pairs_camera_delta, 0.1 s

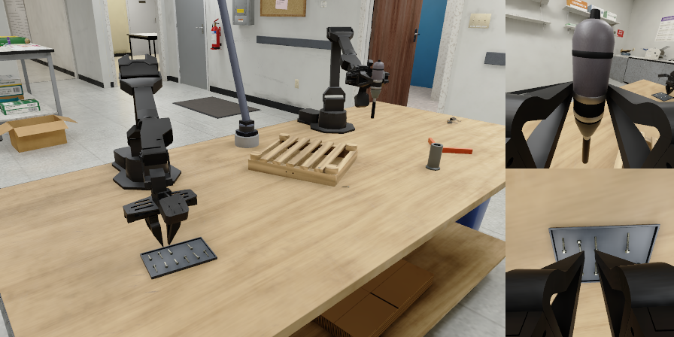R -193 161 860, 2 92 38, 86 -21 46, 12. L 414 -289 1295, 9 37 -93, -100 3 -8, 35. Camera 512, 0 -93 -37

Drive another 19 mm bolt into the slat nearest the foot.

R: position x=-9 y=+11 z=-1 rotation rx=-0.4 ry=-1.2 rz=+0.8 | L: position x=+0 y=+0 z=+0 grip=-10
